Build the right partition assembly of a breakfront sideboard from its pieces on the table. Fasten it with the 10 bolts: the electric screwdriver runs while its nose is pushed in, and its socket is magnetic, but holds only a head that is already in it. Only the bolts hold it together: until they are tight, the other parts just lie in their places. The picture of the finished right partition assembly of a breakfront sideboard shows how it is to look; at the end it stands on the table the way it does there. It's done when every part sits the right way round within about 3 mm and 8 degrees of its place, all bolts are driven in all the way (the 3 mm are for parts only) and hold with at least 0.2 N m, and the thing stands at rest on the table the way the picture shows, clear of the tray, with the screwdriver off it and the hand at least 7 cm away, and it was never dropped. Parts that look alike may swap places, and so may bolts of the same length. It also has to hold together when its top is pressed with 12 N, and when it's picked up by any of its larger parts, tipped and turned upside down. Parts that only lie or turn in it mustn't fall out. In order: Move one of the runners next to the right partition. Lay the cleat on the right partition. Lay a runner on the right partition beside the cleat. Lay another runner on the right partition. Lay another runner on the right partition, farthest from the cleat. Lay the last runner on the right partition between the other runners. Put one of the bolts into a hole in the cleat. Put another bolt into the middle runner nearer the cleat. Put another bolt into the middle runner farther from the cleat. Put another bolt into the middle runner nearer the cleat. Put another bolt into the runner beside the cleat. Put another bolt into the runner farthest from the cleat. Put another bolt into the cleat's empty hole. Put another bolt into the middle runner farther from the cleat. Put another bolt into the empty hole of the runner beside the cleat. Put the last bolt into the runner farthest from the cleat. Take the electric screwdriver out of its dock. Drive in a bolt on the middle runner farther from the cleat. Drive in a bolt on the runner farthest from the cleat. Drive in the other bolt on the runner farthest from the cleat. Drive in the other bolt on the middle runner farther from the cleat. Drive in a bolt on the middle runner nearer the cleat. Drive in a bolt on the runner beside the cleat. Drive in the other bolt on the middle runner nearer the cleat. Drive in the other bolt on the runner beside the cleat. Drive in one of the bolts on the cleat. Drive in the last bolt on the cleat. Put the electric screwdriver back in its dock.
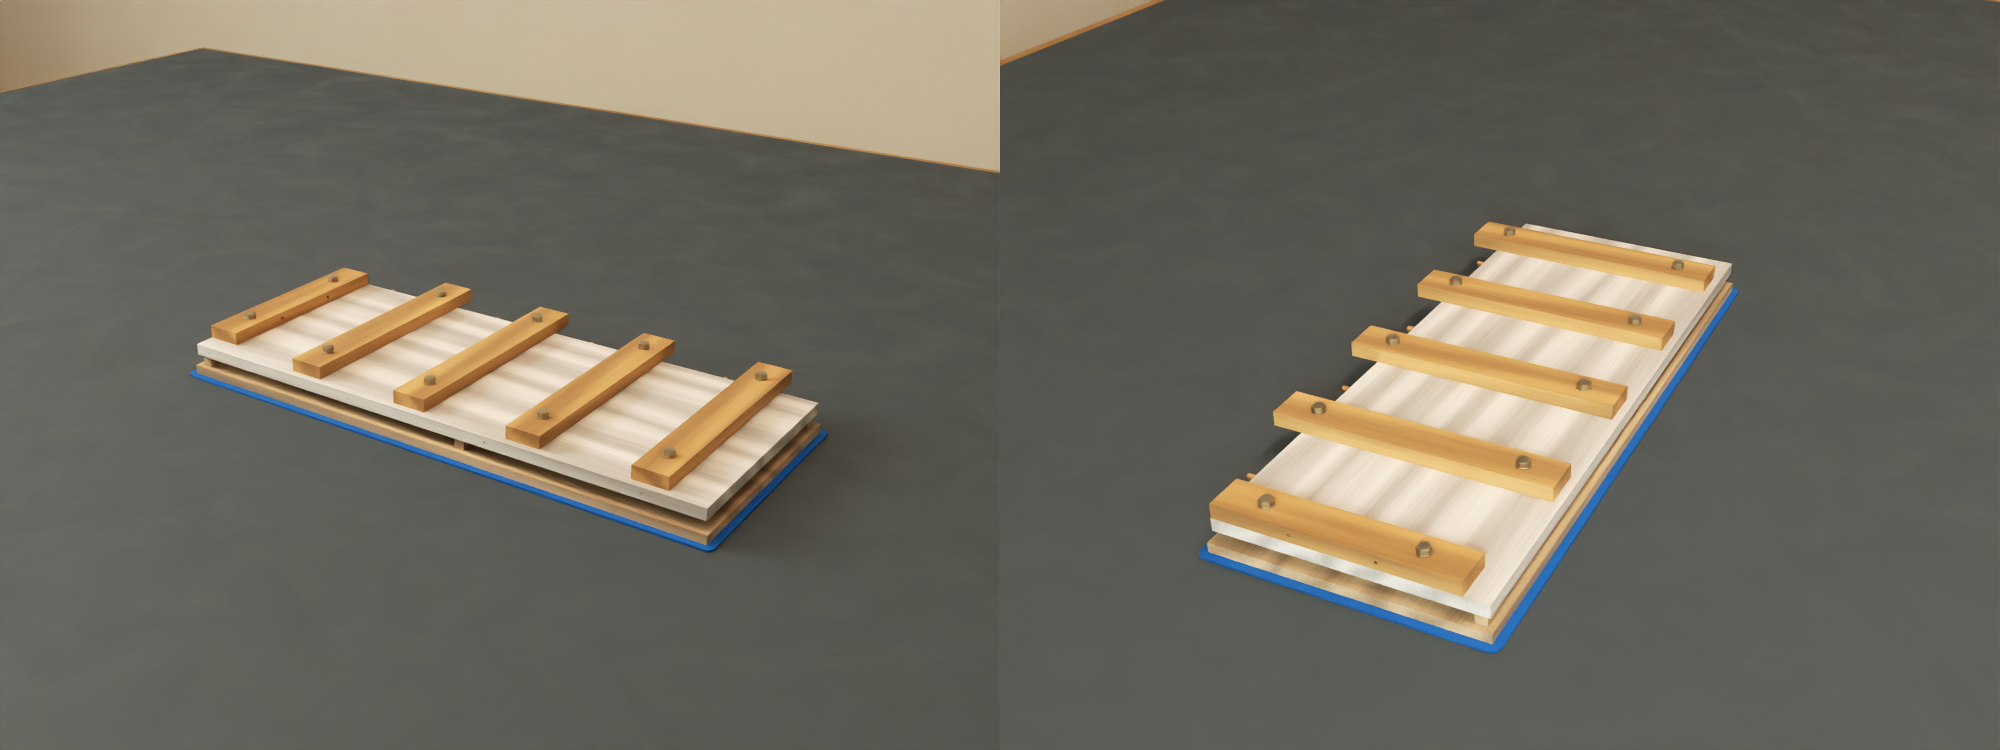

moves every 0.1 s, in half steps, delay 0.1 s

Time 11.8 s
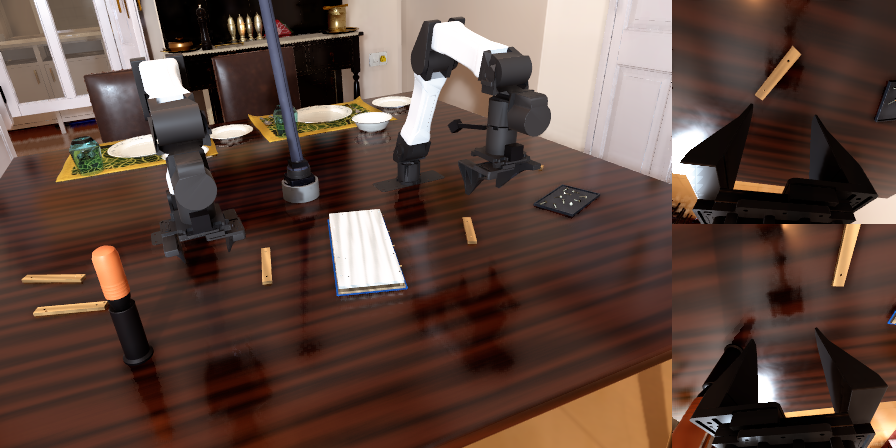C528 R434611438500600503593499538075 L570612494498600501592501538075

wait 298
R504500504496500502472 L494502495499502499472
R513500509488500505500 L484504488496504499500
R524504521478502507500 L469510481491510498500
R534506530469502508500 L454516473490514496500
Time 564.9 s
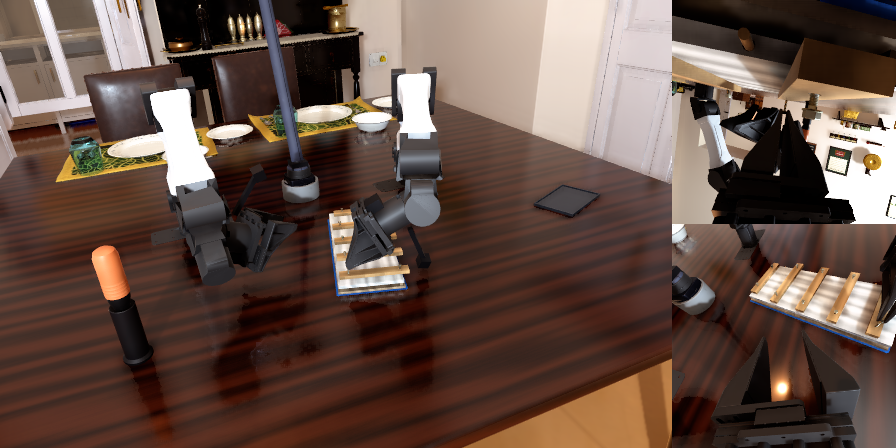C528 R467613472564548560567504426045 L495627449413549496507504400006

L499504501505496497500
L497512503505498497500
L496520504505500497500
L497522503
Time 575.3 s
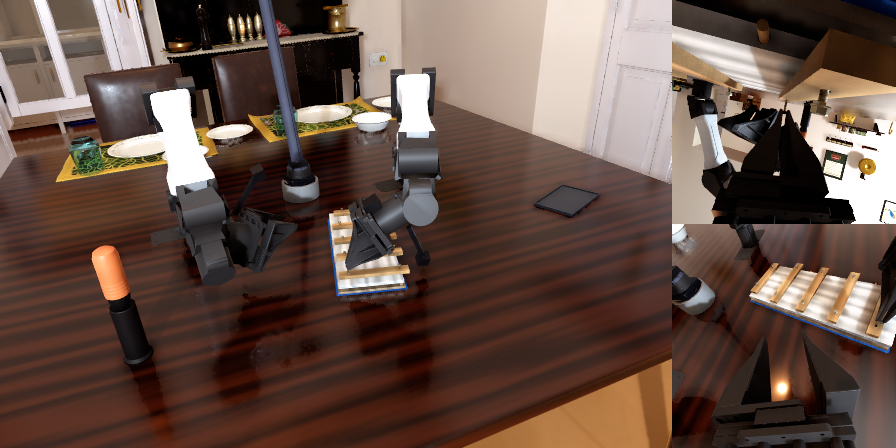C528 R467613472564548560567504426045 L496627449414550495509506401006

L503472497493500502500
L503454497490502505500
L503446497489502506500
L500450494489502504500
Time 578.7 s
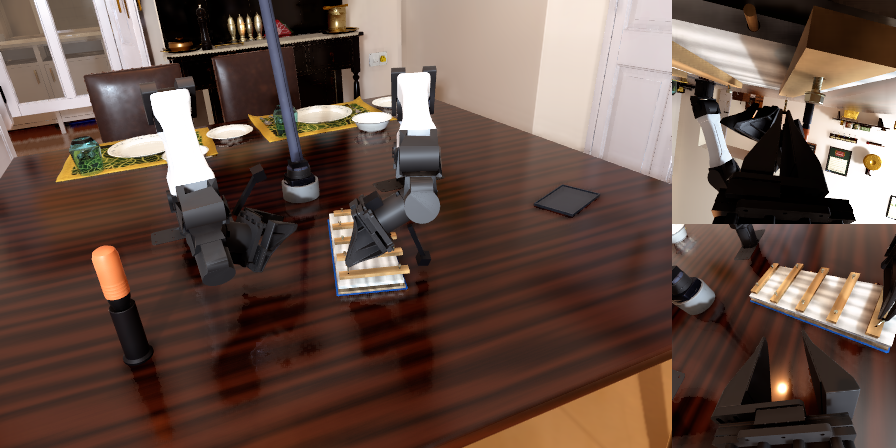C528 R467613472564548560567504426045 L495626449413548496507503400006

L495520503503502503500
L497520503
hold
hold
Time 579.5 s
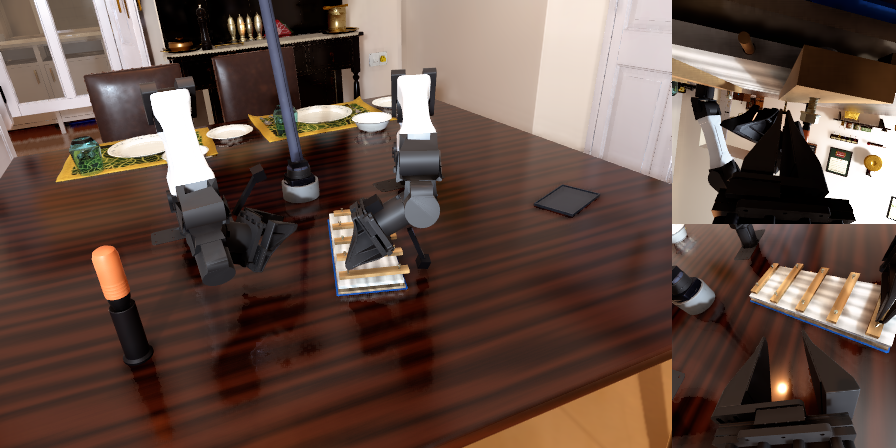C528 R467613472564548560567504426045 L495627449412548496506503400006

hold
hold
hold
hold
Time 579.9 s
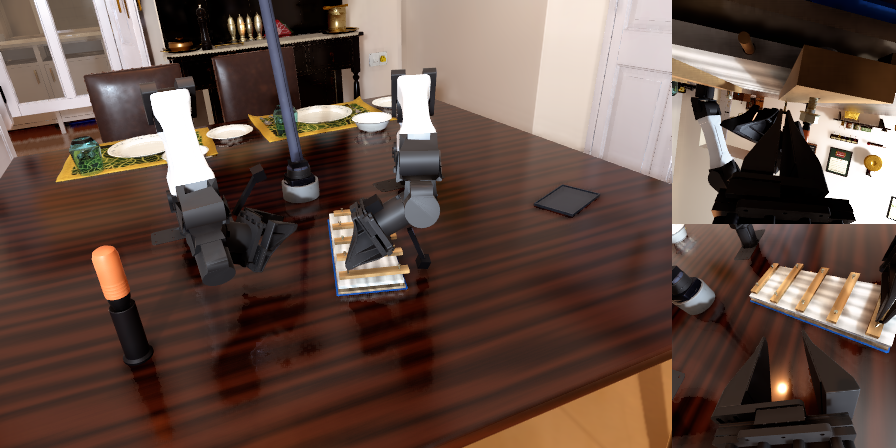C528 R467613472564548560567504426045 L495627449412548496506503400006

hold
hold
hold
hold
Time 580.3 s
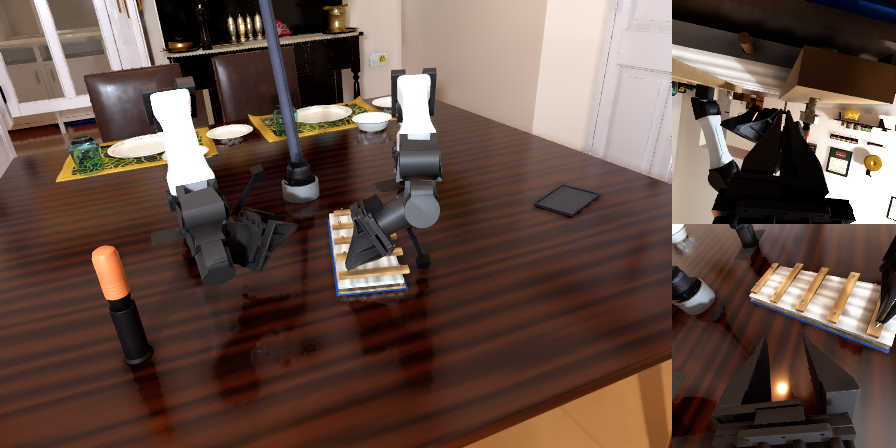C528 R467613472564548560567504426045 L495627449412548496506503400006

hold
hold
hold
hold
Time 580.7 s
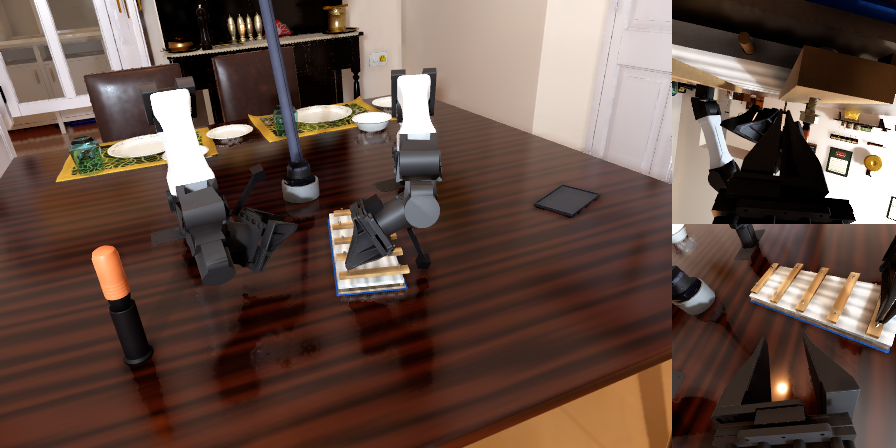C528 R467613472564548560567504426045 L495627449412548496506503400006

hold
hold
hold
hold
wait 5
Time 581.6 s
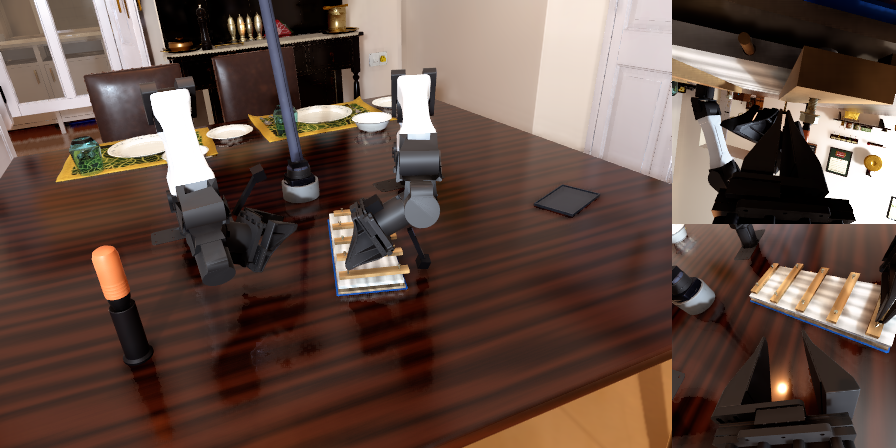C528 R467613472564548560567504426045 L495627449412548496506503400006

hold
hold
hold
hold
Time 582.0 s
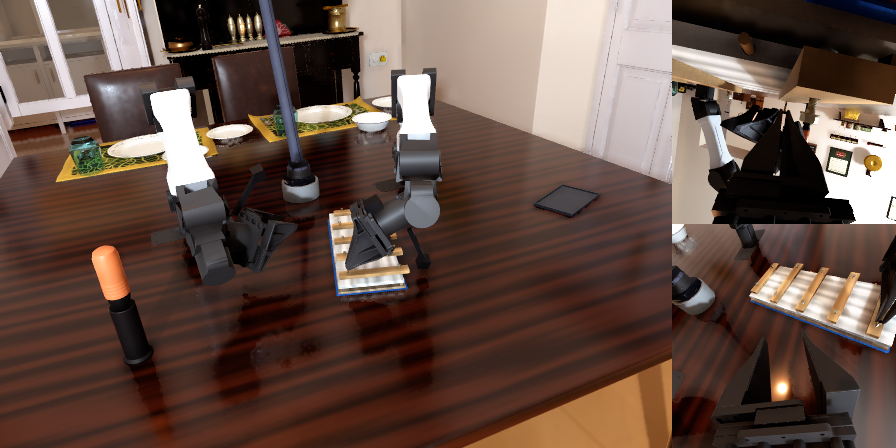C528 R467613472564548560567504426045 L495627449412548496506503400006

hold
hold
hold
hold
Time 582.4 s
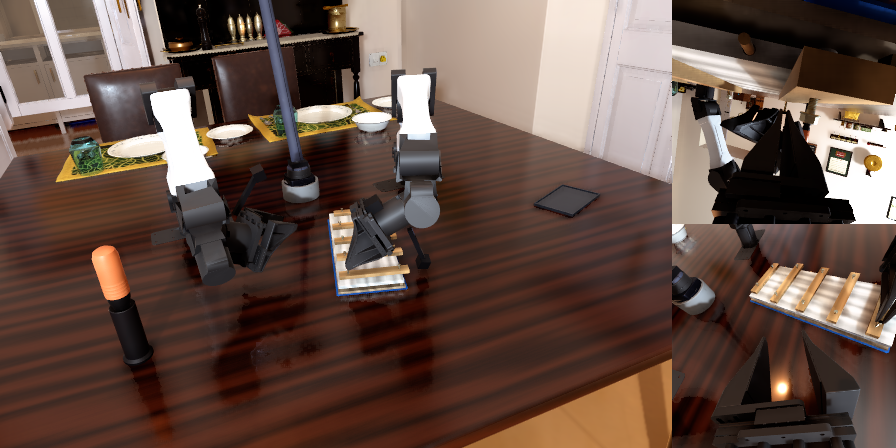C528 R467613472564548560567504426045 L495627449412548496506503400006

hold
hold
hold
hold
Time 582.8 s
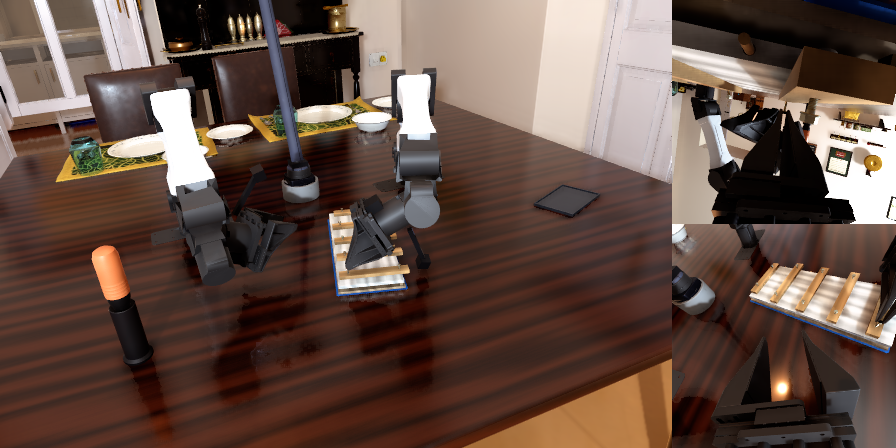C528 R467613472564548560567504426045 L495627449412548496506503400006

hold
hold
hold
hold
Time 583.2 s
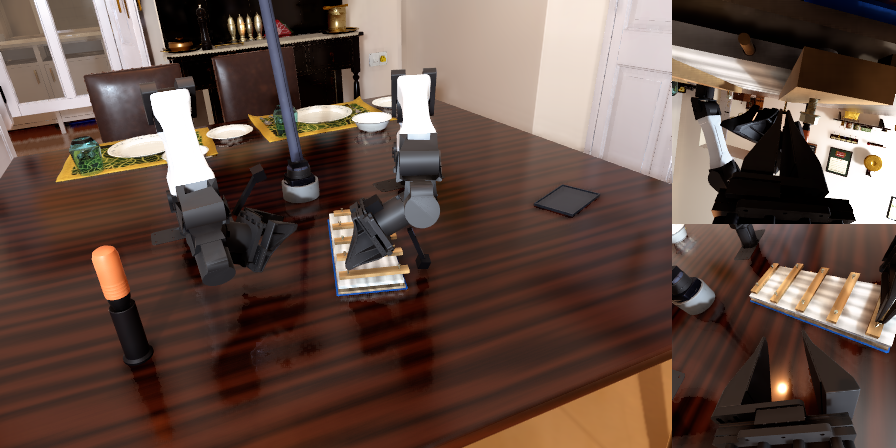C528 R467613472564548560567504426045 L495627449412548496506503400006

hold
hold
hold
hold
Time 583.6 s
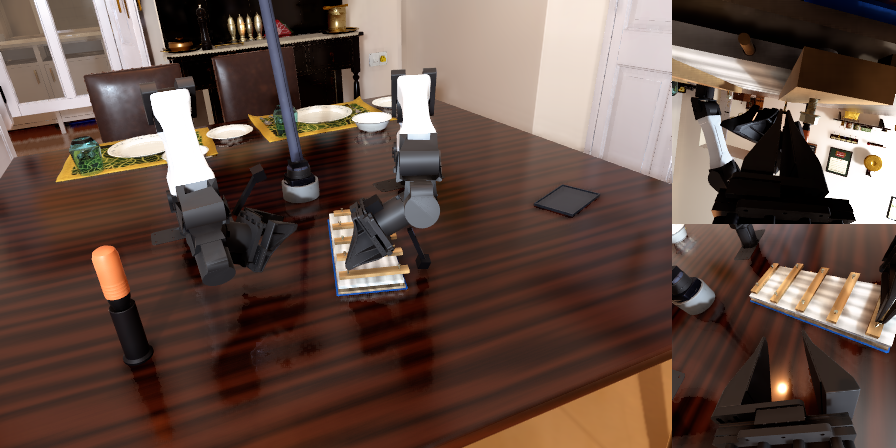C528 R467613472564548560567504426045 L495627449412548496506503400006

hold
hold
hold
hold
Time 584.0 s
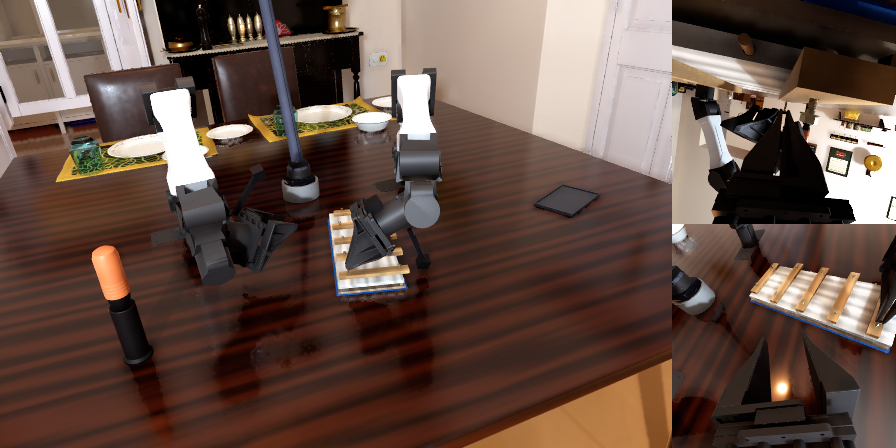C528 R467613472564548560567504426045 L495627449412548496506503400006

hold
hold
hold
hold
